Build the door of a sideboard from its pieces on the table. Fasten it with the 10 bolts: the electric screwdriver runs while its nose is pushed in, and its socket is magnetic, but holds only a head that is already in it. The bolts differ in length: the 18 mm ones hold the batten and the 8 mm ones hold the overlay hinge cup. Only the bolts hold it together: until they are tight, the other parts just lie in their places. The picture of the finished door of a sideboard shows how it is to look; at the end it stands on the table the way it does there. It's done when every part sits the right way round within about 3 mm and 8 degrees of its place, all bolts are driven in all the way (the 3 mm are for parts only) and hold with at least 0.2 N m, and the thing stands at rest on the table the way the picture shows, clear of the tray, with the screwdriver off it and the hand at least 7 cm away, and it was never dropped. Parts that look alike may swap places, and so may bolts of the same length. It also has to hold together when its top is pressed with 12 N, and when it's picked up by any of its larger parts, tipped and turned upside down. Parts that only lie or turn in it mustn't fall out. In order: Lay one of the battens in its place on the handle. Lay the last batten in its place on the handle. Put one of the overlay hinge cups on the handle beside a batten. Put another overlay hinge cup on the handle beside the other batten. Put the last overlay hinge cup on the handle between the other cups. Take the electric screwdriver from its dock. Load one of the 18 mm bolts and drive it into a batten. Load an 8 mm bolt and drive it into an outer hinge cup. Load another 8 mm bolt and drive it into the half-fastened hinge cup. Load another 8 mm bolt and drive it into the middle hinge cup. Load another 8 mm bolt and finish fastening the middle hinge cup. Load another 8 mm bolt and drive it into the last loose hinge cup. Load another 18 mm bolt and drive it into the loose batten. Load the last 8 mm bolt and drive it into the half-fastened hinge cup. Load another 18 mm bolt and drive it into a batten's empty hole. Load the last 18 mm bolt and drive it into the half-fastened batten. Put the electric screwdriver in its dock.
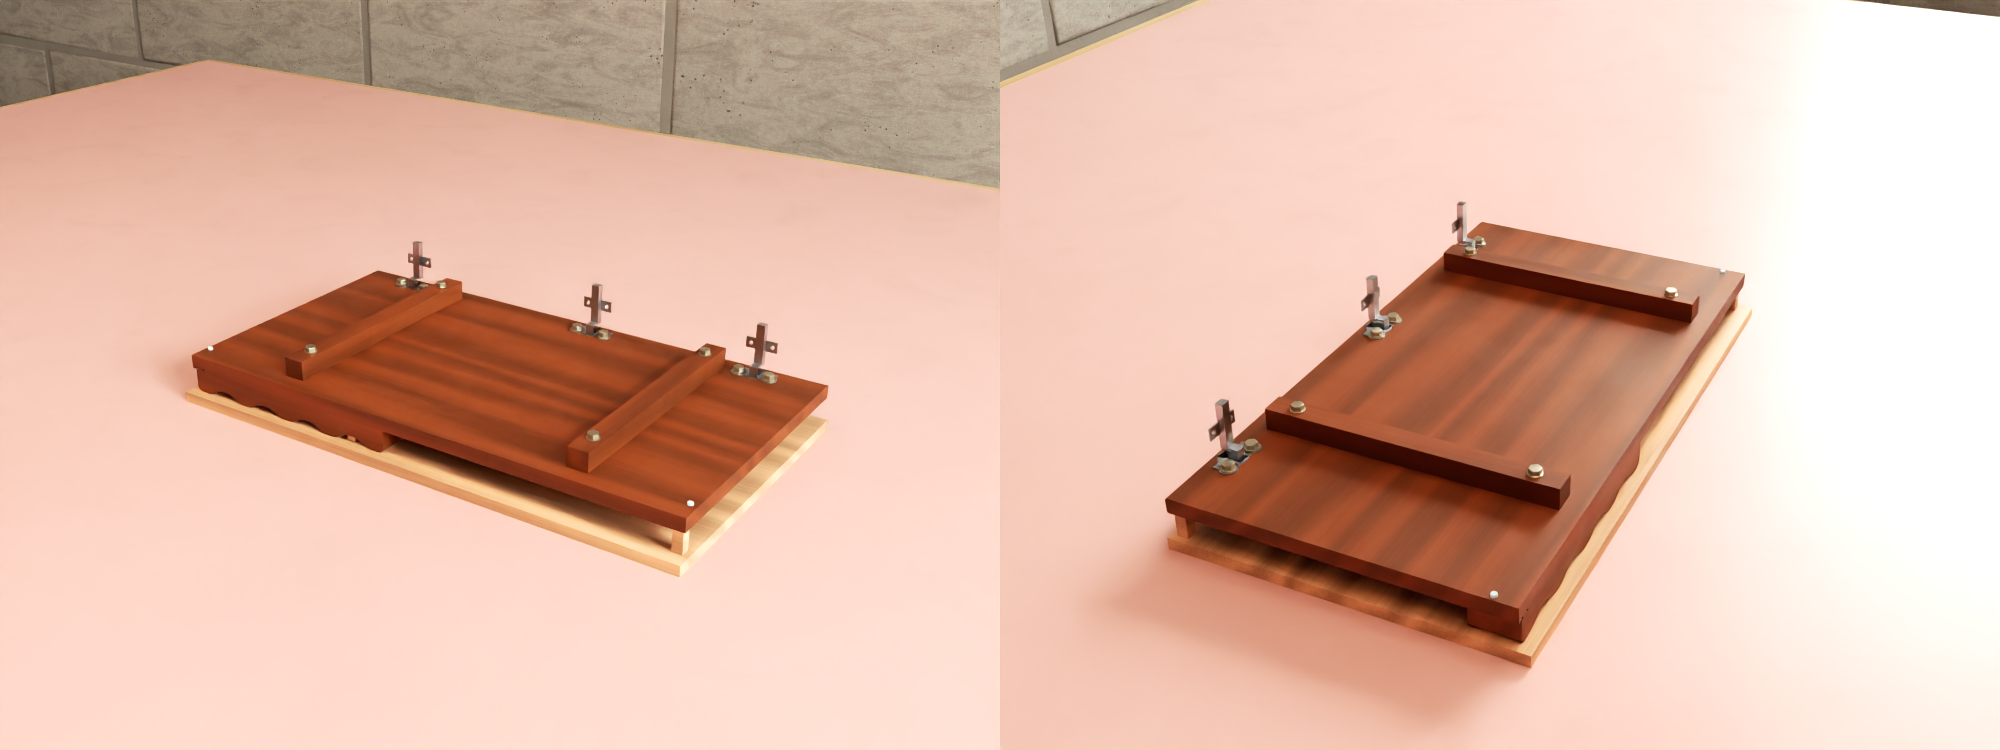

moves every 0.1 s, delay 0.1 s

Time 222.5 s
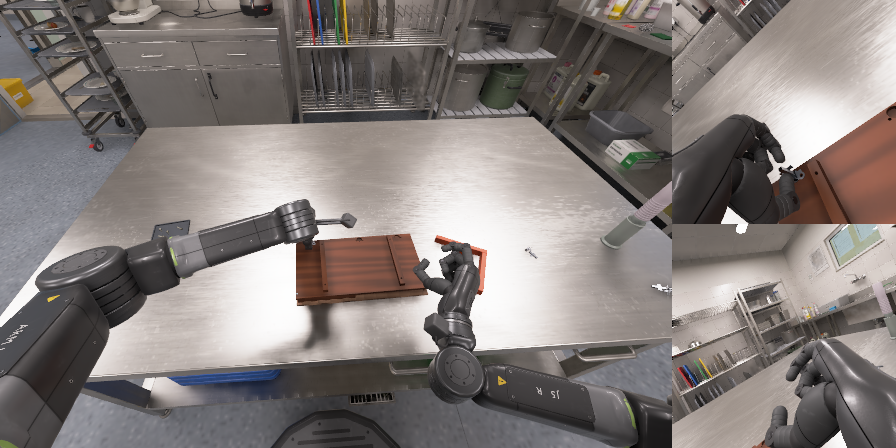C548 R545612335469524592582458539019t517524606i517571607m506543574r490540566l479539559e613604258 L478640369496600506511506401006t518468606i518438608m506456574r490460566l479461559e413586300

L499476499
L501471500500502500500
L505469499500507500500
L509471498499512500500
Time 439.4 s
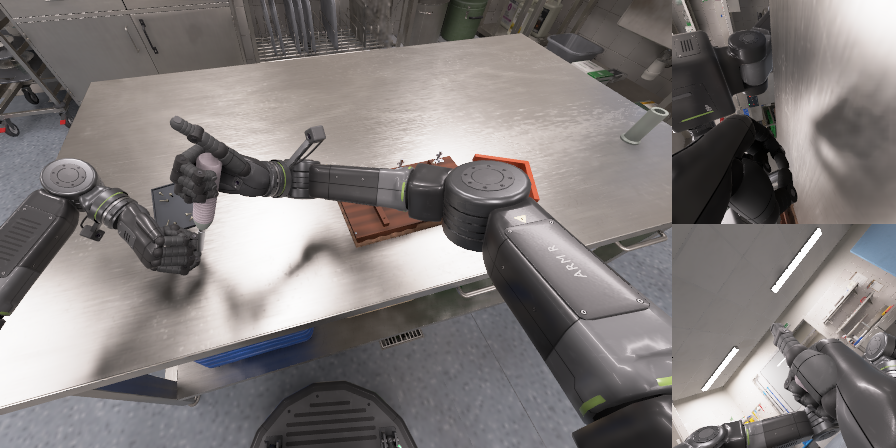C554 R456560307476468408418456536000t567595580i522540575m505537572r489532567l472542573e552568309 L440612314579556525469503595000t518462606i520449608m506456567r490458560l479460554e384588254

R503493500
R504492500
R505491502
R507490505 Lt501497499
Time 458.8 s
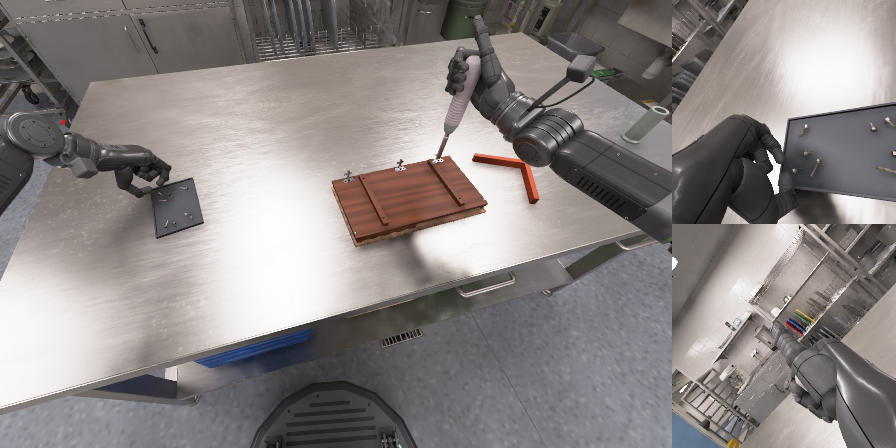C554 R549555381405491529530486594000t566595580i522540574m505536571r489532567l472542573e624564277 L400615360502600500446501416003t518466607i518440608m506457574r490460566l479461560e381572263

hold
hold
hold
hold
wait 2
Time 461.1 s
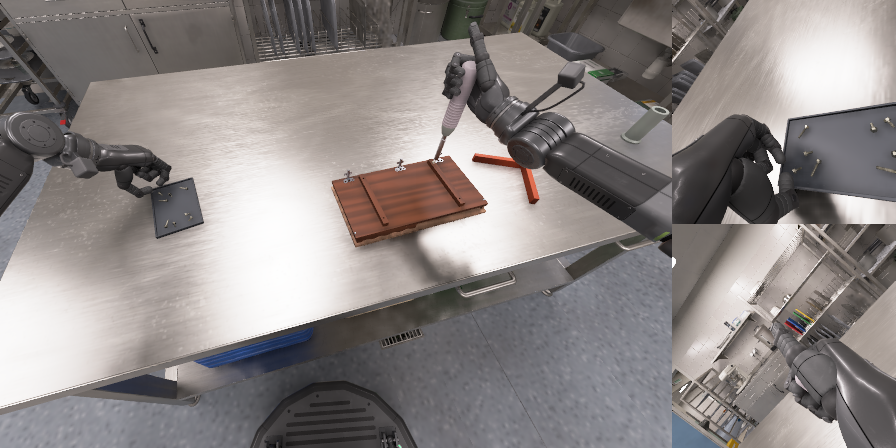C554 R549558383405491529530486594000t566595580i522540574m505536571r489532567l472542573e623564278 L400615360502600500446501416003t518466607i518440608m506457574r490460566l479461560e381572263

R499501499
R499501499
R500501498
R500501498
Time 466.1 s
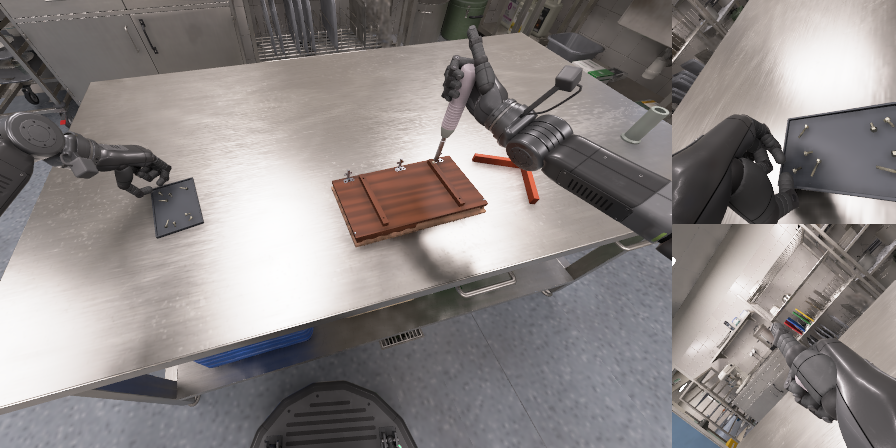C554 R549559384405491529530486594000t567595580i522540574m505536571r489532567l472542573e622565278 L400615360502600500446501416003t518466607i518440608m506457574r490460566l479461560e381572264

hold
hold
hold
hold
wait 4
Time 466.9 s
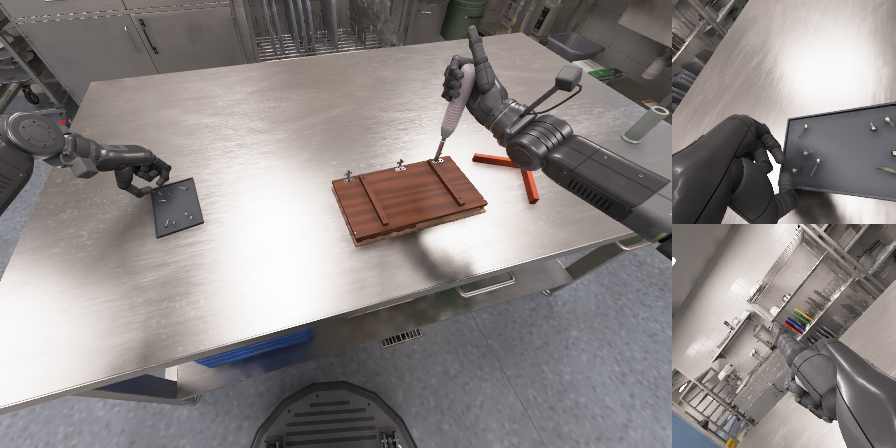C554 R549559384405491529530486594000t567595580i522540574m505536571r489532567l472542573e622565278 L400615360502600500446501416003t518466607i518440608m506457574r490460566l479461560e381572264

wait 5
R500499499
R500501499
R499502499
R499503499
R498504499
R498504500
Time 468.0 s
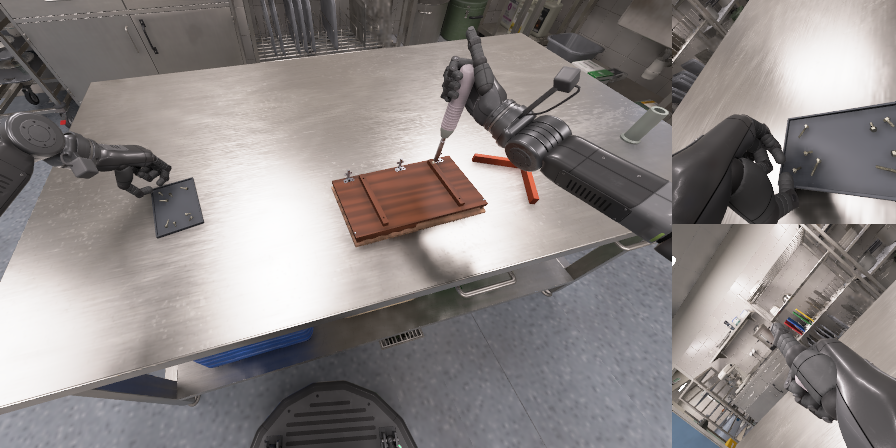C554 R549560384405491529530486594000t567595580i522540574m505536571r489532567l472542573e622565279 L400615360502600500446501416003t518466607i518440608m506457574r490460566l479461560e381572264

hold
R499503500
hold
hold
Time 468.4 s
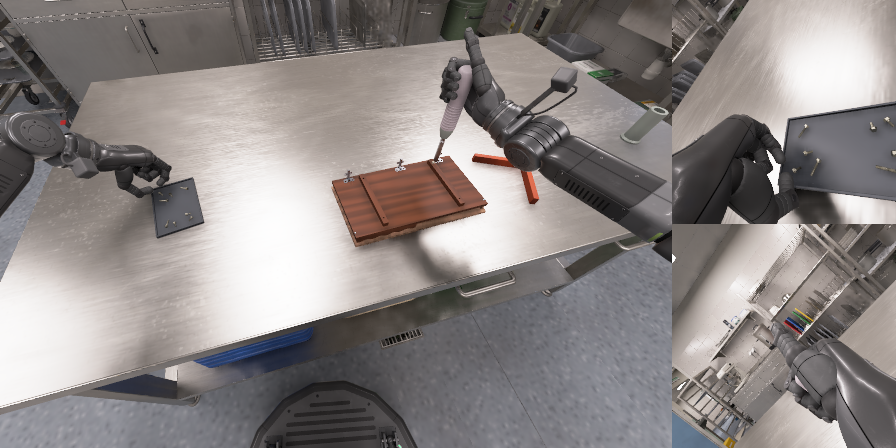C554 R548560384405492529530486594000t567594580i522540574m505536571r489532567l472542573e622565279 L400615360502600500446501416003t518466607i518440608m506457574r490460566l479461560e381572264

R500502499
Re497510500
R500503499 L501499499
L503500498500499500500
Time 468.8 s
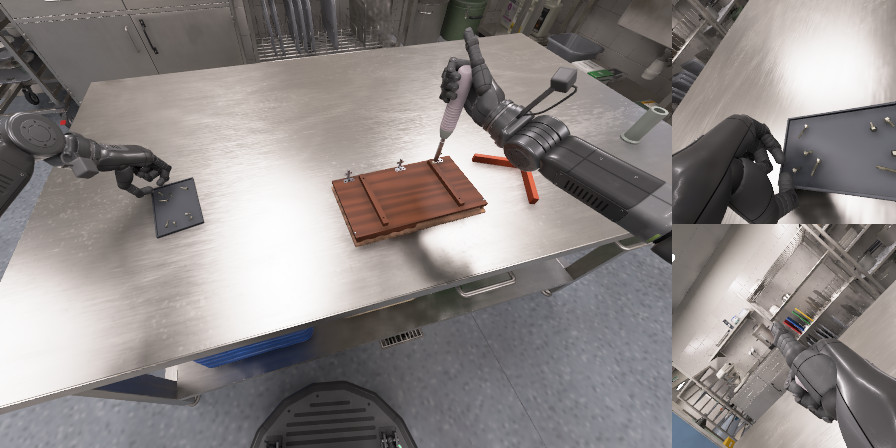C554 R548561384405493529530486594000t567594580i522540574m505536571r489532567l472542573e622567279 L401615360502600500446501416003t518466607i518440608m506457574r490460566l479461560e381572264

L505501497
R500504500 L505501496500498500500
L504502496
L503503497501499500500
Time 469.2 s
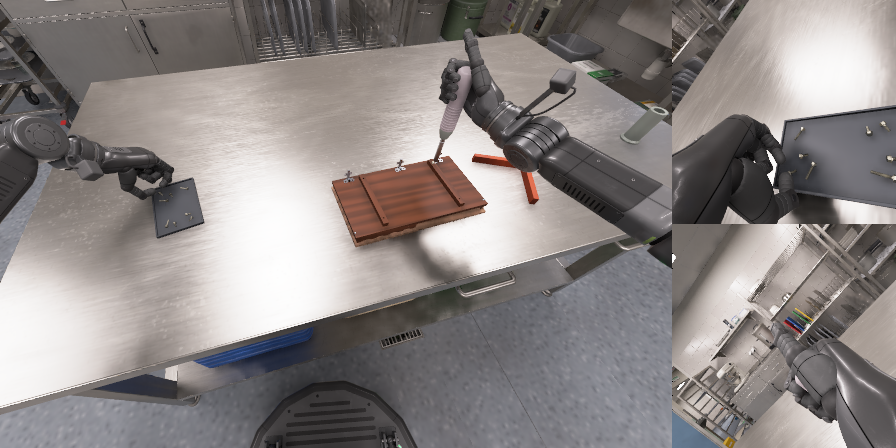C554 R548561384405493529530486594000t567594580i522540574m505536571r489532567l472542573e622567279 L402616359502600500448501415003t518466607i518440608m506457574r490460566l479461560e381572263

L503505498501499500500
L502505499
R501504499 L501505499
L501504499
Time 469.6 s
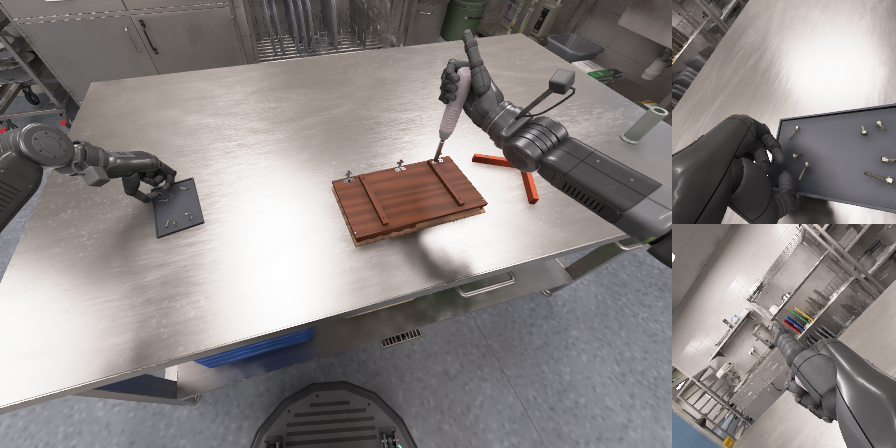C554 R548561384405493529530486594000t567594580i522540574m505536571r489532567l472542573e622567279 L403618359502600501449502414003t518466607i518440608m506457574r490460566l479461560e381573262

L501503499
hold
L500499500
hold
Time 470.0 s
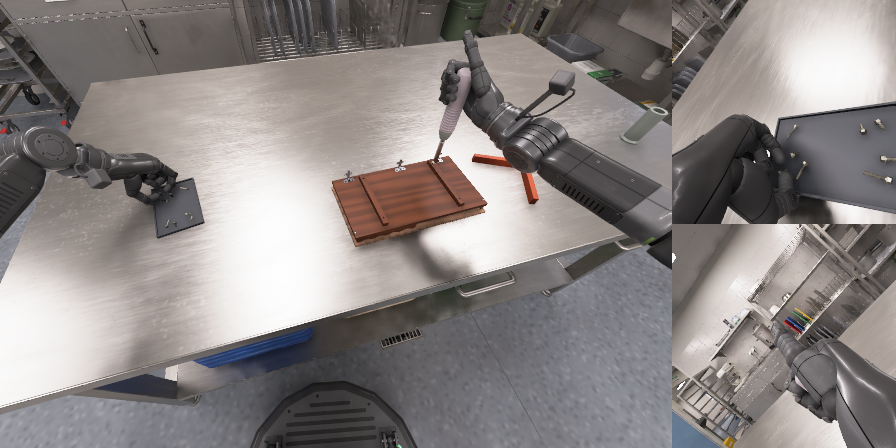C555 R545563383405493531531485594000t567594580i522540574m505536571r489532567l472542573e617569276 L399621360502600501447502415003t518466606i518440608m506457574r490460566l479461560e375575264

Lt500501500
R500503500
hold
Li500501500
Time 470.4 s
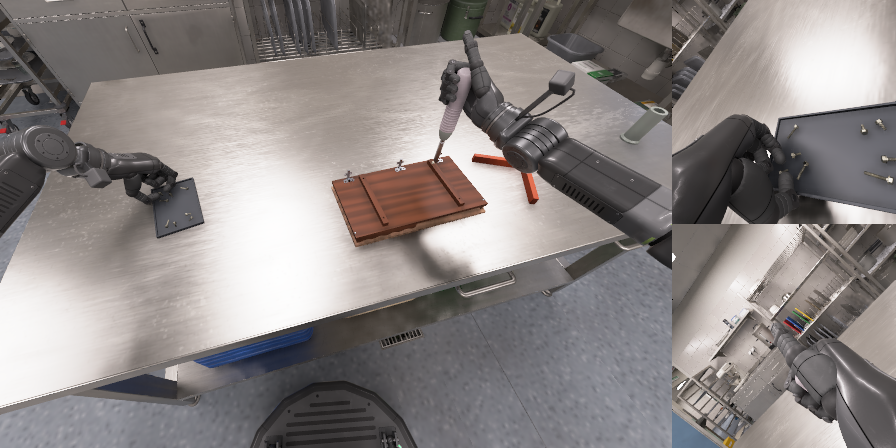C554 R548561384405493529530485594000t567594580i522540574m505536571r489532567l472542573e622567279 L403619359502600501449502414003t518466606i518440608m506457574r490460566l479461560e381574262

Lt499496500i500505500
R500504499 Lt500496500
Li501505499
Lt500498500i501505499
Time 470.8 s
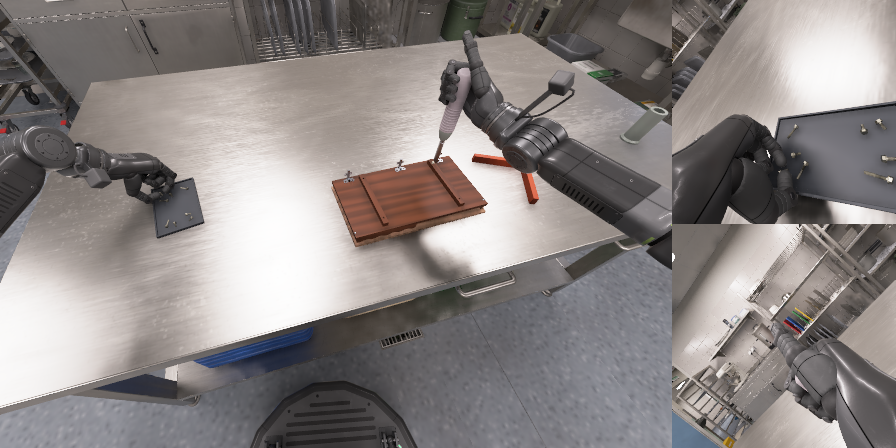C554 R548562384405493529530485594000t567594580i522540574m505536571r489532567l472542573e622568279 L403619359502600501449502414000t517463606i518444608m506457574r490460566l479461560e381574262

Li501505499
Lt500498500i500504500
R501504500i500500495m500502493r499502494l500500498 Lt500497500
Lt500500499i500501499m500500499r500500499l500500499
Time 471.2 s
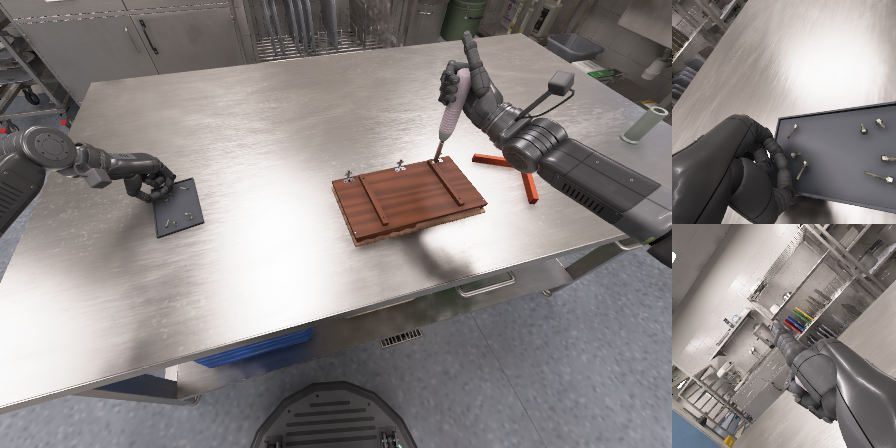C554 R548562384404493528529485594000t567594580i522540574m505536571r489532566l472542573e622567279 L403619359502600501449502414000t517462606i519448608m506457574r490460566l479461560e381574262

Lm500500498r500500498
Lt500499499i500502499l500499498
L501500499m500500498r500500498
hold
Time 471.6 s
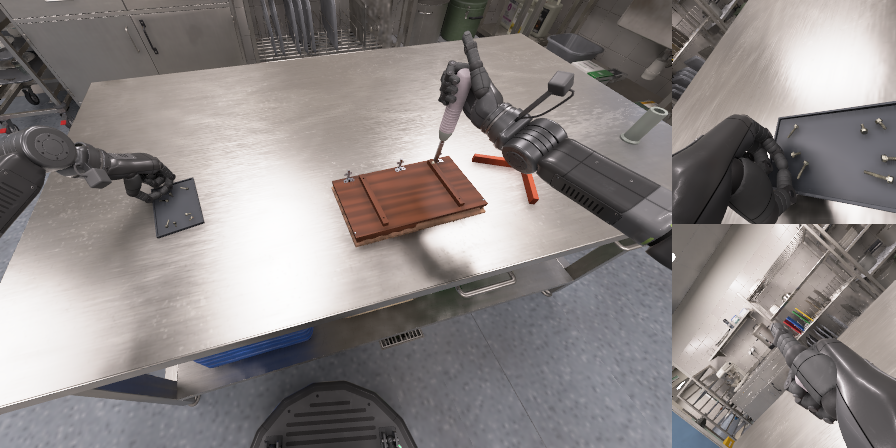C554 R548562384405493529530485594000t567594580i522540574m505536570r489532566l472541573e622568279 L403619359502600501449502414000t517462606i519448608m506457572r490460564l479461558e381574262

Ll500500499
Lm500500499
R500505500
Ri500500494
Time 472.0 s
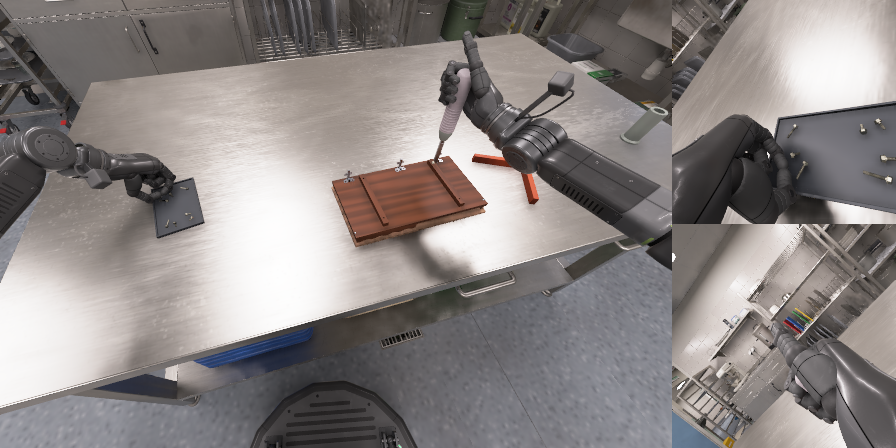C555 R545563383405493531531485594000t567594580i522540574m505536570r489532566l472541573e617569276 L399621360502600501447502415000t517461606i519448608m506457571r490460563l478460557e375575264

hold
hold
hold
L500499500
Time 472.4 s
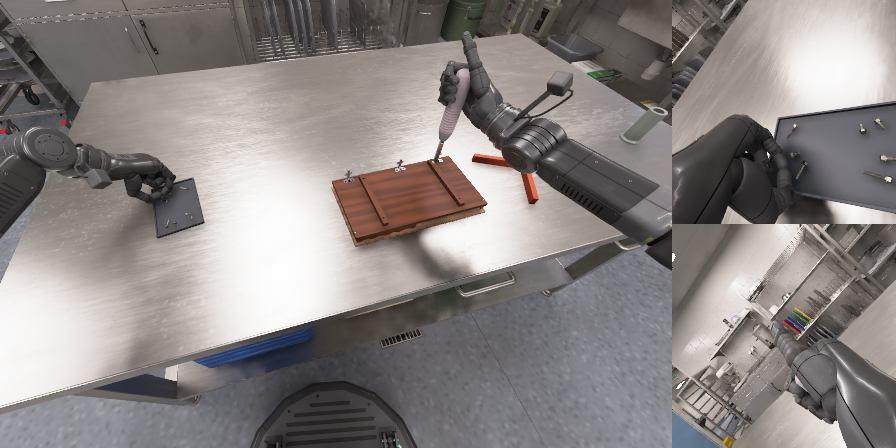C555 R545563383405493531531485594000t567594580i522539574m505535570r489531566l472541573e616569276 L399621360502600501447502415000t517461606i519448608m506457571r490460563l478460557e375575264

L500496500
L500493499
L500491499
L500492499
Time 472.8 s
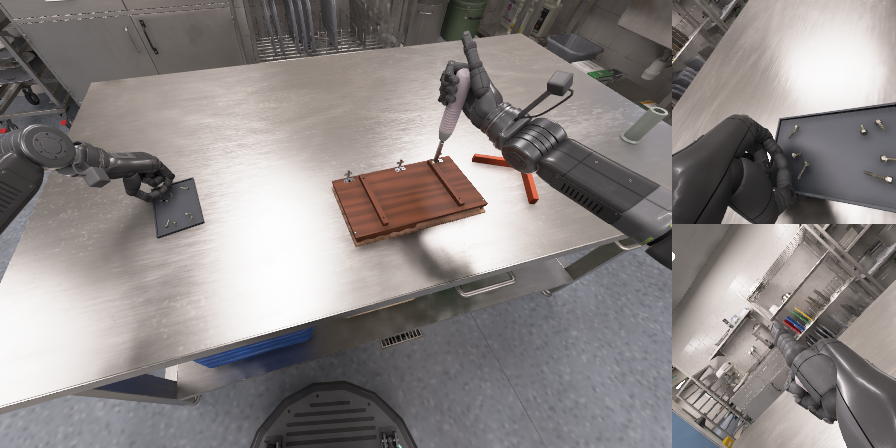C555 R545563383405493531531485594000t567594580i522539574m505535570r489531566l472541573e617569276 L399619360502600501447502415000t517461606i519448608m506457571r490460563l478460557e375575264

hold
hold
hold
hold
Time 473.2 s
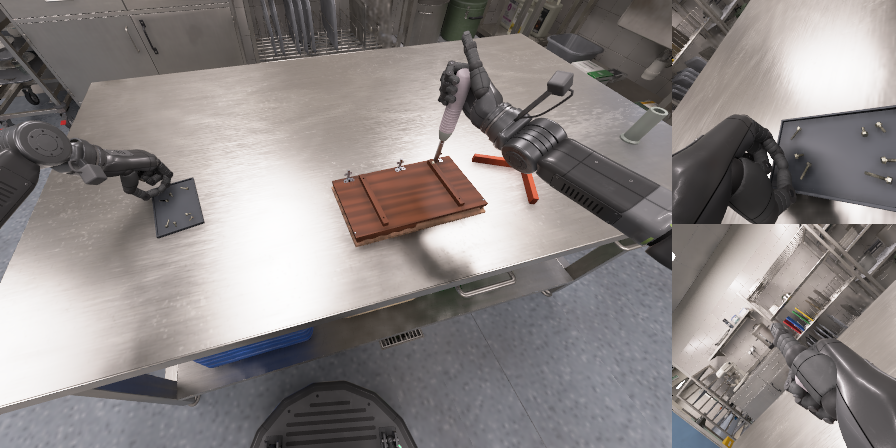C555 R545563383405493531531485594000t567594580i522539574m505535570r489531566l472541573e617569276 L399618360502600501447502415000t517461606i519448608m506457571r490460563l478460557e375574264

hold
hold
hold
hold
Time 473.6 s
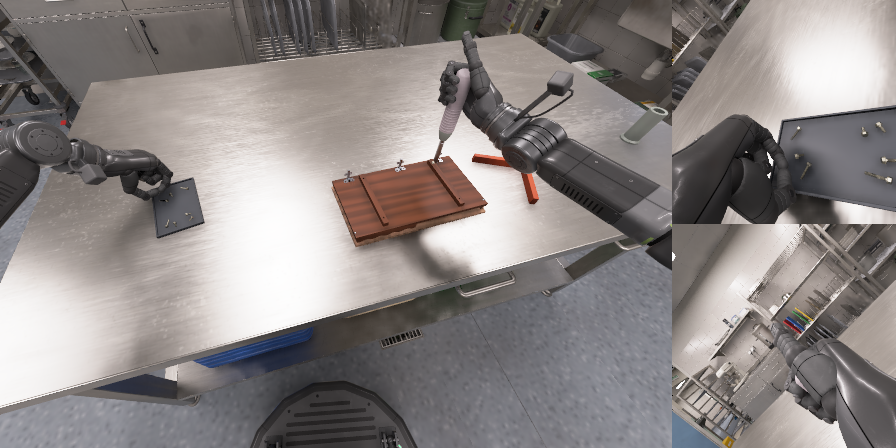C555 R545563383405493531531485594000t567594580i522539574m505535570r489531566l472541573e617569276 L399618360502600501447502415000t517461606i519448608m506457571r490460563l478460557e375574264

hold
hold
hold
hold
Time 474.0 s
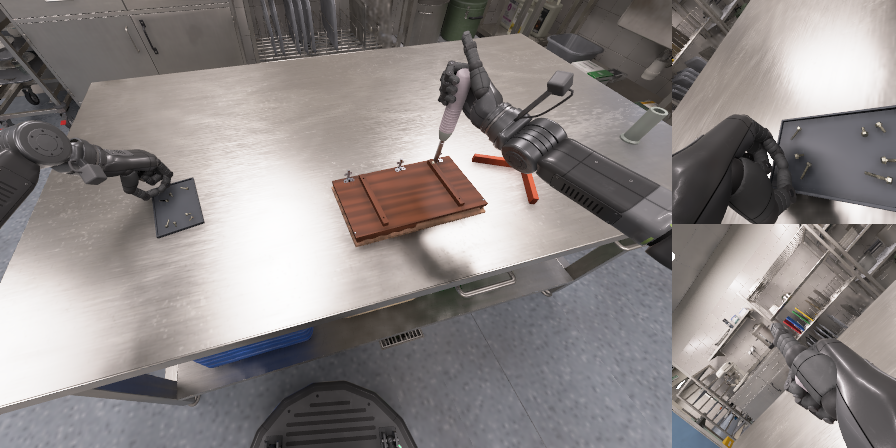C555 R545563383405493531531485594000t567594580i522539574m505535570r489531566l472541573e617569276 L399618360502600501447502415000t517461606i519448608m506457571r490460563l478460557e375574264

R502503499 L501498499
R503500499 L502494498501501500500
R502496497501500502500 L502489497502503500500
R498498487507500499500 L505487494504507500500
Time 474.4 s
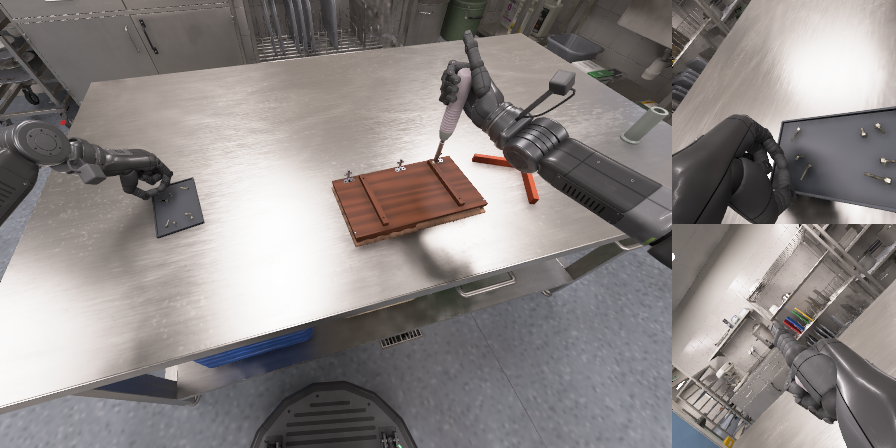C554 R548561384405493529530486594000t567594580i522539574m505535570r489531566l472541573e622567279 L403616358502600501448502414000t517461606i519448608m506457571r490460563l478460557e380573261

R493501476513500496500 L507488491506510499500
R490505469517500494500 L510489488508514499500
R488507468518500494500 L511487487510516499500
R487509468519500493500m500502493 L511487486511518499500
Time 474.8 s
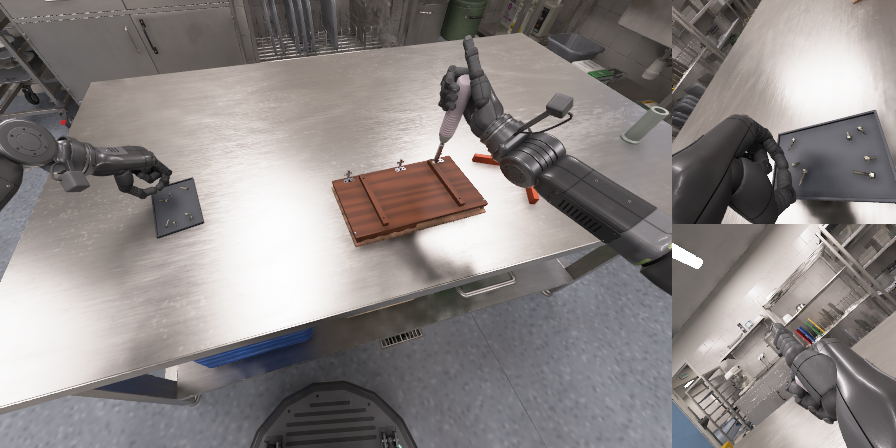C554 R545562375404494528528468590000t567594580i522539574m505535570r489531566l472541573e622574274 L406611355504599510436510424000t517461606i519448608m506457571r490460563l478460557e378572258

R488510472517499494500 L511488485510518498500
R492505481511499496500 L511490485510518498500
R496498491 L511490486510518498500
R499489497 L511492485511518499500
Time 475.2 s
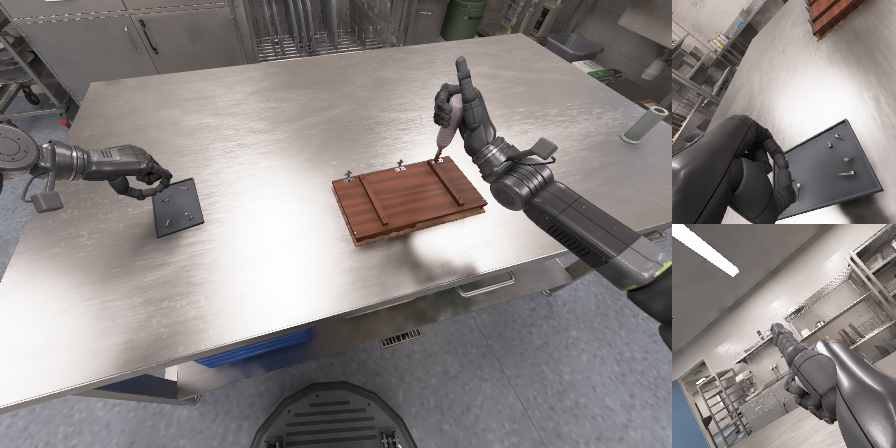C554 R541565366404496527525450583000t567594580i522539574m505535570r489531566l472541573e622582269 L411607350510597522420521444000t517461606i519448608m506457571r490460563l478460557e376573253

R500481499499500501500m500503493 L510492485511518499500
R503473504497500502500 L511493484511518498500
R502468509494499503500 L511494485510518498500
R492466509493496505500 L511496486510518498500e500502496
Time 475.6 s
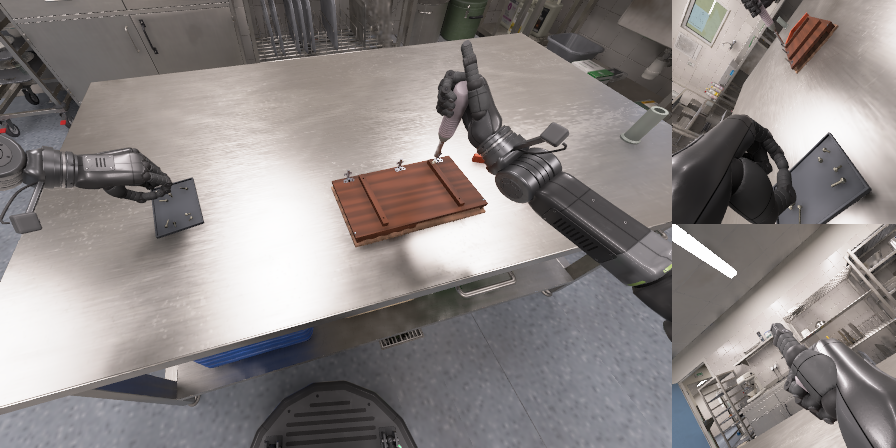C554 R542558367404494526526453585000t567594580i522539574m505535570r489531566l472541573e622581269 L416603344518593533410529469000t517461606i519448608m506457571r490460563l478460557e375574249

R478471502493492507500 L511496487510518499500
R462482491496487508500 L511497486510518499500
R453493482498485509500 L511497485511518499500
R448499477499483510500 L511499485511518498500
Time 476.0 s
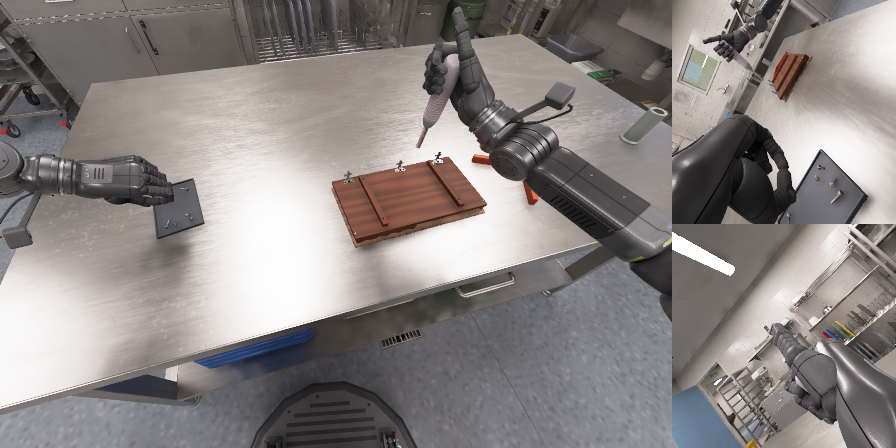C554 R532549367402485515519463591000t567594580i522539573m505535570r489531566l472541573e620575276 L420602338528587540406533496000t517461606i519448608m506457571r490460563l478460557e375576247

R449499476499484509500 L511499486510518498500
R449498475499484508500 L511501486510519499500
R450497474499484508500 L511501487511518499500
R450497474500484508500 L511502487511518499500
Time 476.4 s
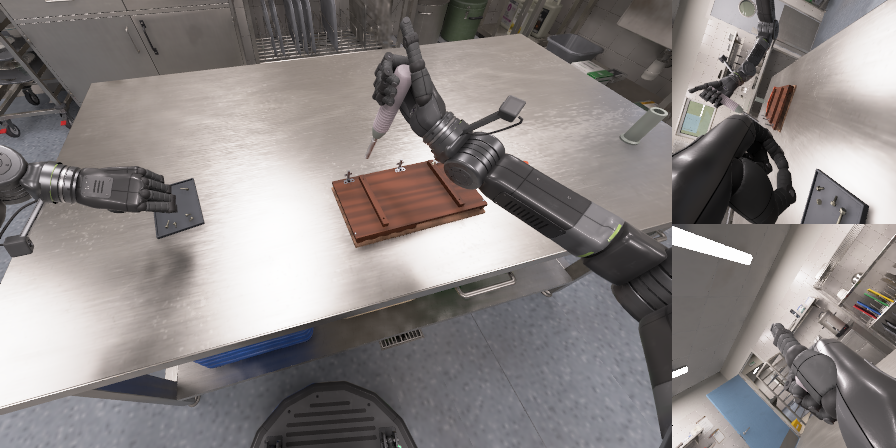C554 R512548357404473494503466594000t567594580i522539573m505535570r489531566l472541573e612580283 L425602333540580544409533524000t517461606i519448608m506457571r490460563l478460557e376579247

R449496474500484507500 L511502486510518499500
R449496472499484506500 L511502487510518499500
R450495471499484505500 L511503487510518499500
R452495470499485505500 L512504487510518498500
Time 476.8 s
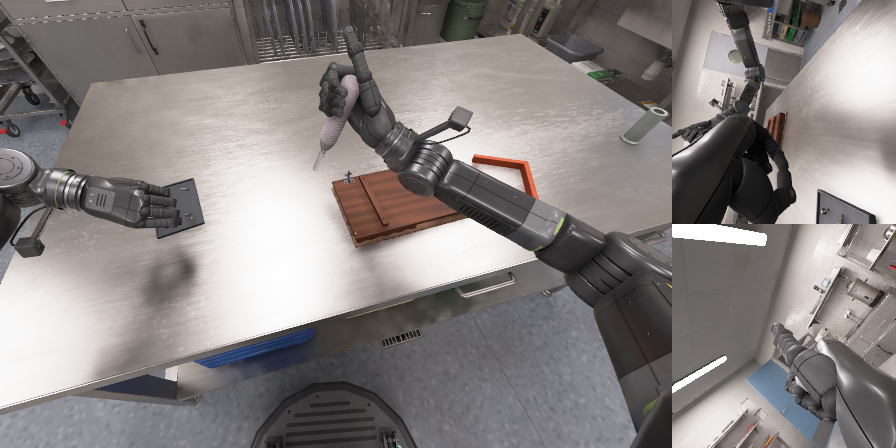C554 R489547344412462471484467593000t567594580i522539573m505535570r489531566l472541573e598583293 L430604327554572543420528553000t517461606i519448608m506457571r490460563l478460557e378582248

R453495470499485504500 L512504487511518498500e505505507
R454497470499485504500 L512505488511518499500
R454498470499486503500 L512506488511518499500
R458501472500488502500 L512507488510518499500
